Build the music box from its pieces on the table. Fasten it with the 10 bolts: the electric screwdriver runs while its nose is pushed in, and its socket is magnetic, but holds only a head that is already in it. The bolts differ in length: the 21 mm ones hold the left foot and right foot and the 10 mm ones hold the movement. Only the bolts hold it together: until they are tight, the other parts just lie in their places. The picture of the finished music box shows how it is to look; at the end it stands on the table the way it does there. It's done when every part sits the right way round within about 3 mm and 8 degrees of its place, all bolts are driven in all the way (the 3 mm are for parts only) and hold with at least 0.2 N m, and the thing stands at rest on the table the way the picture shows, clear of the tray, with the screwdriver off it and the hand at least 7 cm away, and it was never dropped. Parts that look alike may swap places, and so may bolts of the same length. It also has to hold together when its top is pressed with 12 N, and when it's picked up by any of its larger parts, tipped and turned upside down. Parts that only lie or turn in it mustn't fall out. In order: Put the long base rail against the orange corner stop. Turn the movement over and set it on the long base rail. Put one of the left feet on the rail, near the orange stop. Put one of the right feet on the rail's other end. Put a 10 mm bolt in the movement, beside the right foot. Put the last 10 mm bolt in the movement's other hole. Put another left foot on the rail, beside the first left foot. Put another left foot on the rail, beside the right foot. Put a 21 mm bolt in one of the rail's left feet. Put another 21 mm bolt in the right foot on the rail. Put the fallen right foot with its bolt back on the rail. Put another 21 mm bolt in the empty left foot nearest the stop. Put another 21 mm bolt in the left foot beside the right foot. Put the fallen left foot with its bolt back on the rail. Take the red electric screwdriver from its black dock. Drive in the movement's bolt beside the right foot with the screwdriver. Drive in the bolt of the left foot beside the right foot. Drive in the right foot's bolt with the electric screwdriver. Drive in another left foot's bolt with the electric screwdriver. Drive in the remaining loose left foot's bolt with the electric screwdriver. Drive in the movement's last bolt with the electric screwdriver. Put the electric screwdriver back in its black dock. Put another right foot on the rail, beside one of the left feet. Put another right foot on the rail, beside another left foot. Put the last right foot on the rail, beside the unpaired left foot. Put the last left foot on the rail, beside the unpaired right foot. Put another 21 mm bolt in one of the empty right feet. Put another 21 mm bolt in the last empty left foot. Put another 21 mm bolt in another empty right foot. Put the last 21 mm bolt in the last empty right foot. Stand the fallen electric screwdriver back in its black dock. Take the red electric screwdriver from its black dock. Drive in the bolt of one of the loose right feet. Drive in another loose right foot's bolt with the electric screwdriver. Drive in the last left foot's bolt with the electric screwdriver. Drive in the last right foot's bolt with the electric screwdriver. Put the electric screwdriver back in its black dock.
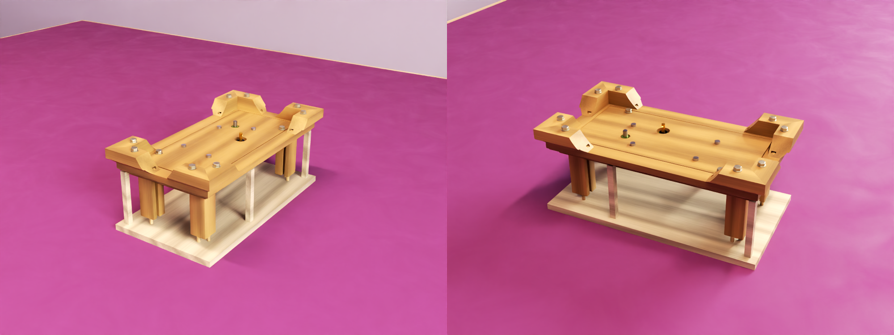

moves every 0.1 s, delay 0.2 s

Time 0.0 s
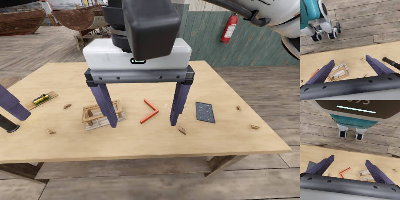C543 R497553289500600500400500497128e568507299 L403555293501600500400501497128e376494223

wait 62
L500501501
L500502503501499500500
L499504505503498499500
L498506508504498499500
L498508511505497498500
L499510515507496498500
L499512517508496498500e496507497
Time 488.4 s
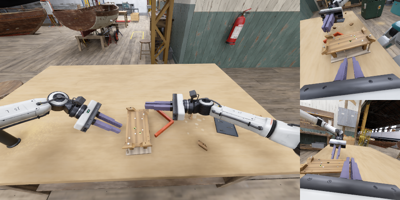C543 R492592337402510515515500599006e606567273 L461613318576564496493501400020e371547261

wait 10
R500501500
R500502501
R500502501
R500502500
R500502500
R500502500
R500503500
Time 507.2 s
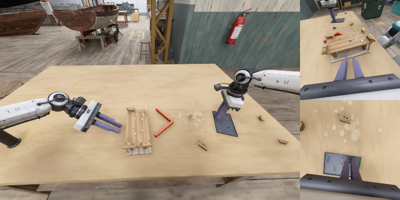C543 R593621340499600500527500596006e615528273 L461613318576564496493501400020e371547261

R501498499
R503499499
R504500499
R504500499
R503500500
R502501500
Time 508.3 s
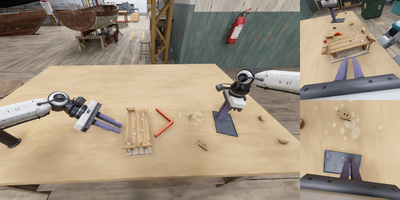C543 R595621340500600500527500596010e615528272 L461613318576564496493501400020e371547261

hold
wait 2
R499500500
R497499501
R496499501
R496500501
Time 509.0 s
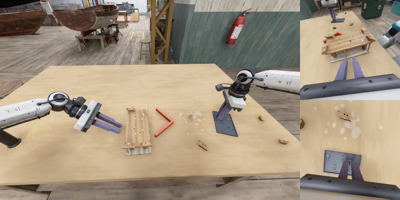C543 R595621340500600500527500596012e615528272 L461613318576564496493501400020e371547261

hold
R499502500
R500503500
hold
hold
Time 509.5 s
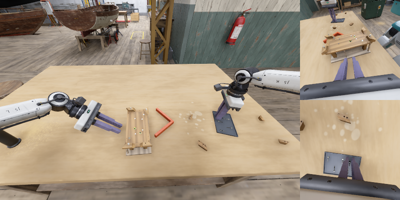C543 R594621340500600500527500596012e615528273 L461613318576564496493501400020e371547261

R500502500499500500488
hold
R500502500500500500500
hold
hold
hold
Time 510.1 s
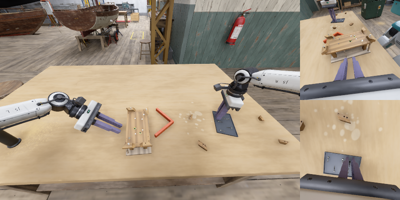C543 R593621340500600500527500596006e614529273 L461613318576564496493501400020e371547261

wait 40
R501501499
R501500499
R501497500
R500491500
R498485499500500501500e502491497
R491481496500499504500
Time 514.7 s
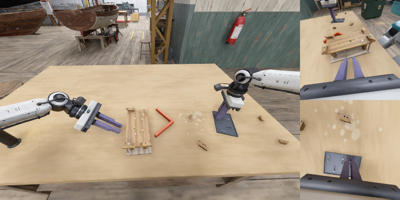C543 R594620340500600500527500596006e615528272 L461613318576564496493501400020e371547261

R483480493499498507500
R473483488498497511500
R464486484498497515500
R458490481499496517500
R457492480499496517500
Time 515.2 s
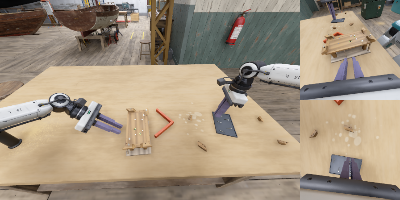C544 R587613337487599499524505597006e620528269 L463616320576564495493501400020e373549264

R457492480499496518500
R456491481499496518500e506505491
R457491481499495518500
R457490481500496518500
R458489480500496518500
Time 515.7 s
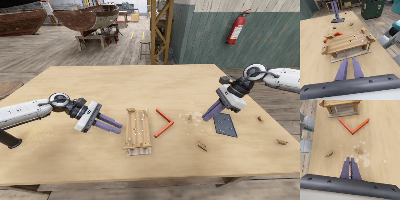C544 R563608327456590496514511598006e624532264 L463616320576564495493501400020e373549263

R458489479500496518500
R457489480501497519500
R458489481501497519500e503509496
R459489481501497518500
R458489481501497518500
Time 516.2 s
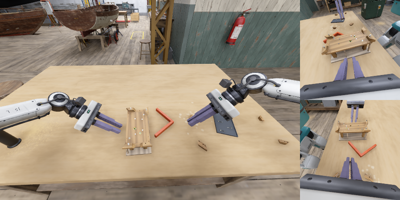C544 R540601317429570493502513599006e626536260 L463615320576564495493501400020e373548263

R458489481502498518500
R458488481502498518500
R459488481502498518500
R460488481502498518500e495519506
R460488480502499518500
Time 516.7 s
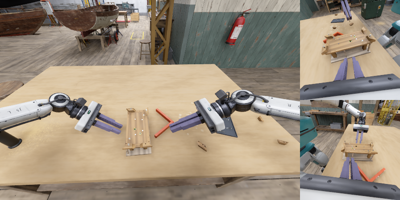C544 R517596307410543491494508599006e625545261 L463616320576564495493501400020e373549264

R462490481502499518500
R469493484502499515500
R477499488501500511500
R486504493501500507500
R493508497
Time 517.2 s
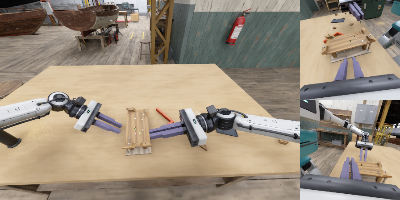C543 R495589295402515489489502599006e619556263 L461613318576564496493501400020e371547261

R498508499
R500506499500500500500
hold
R500501500
hold
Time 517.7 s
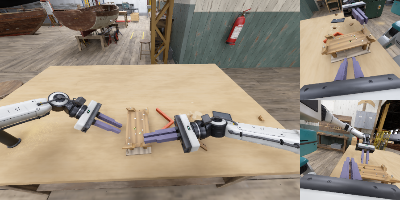C543 R492592294401510489489500599006e618560263 L461613318576564496493501400020e371547261

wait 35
R500501500
R500502500
R500503500
R500503501
R500503500
R500502500
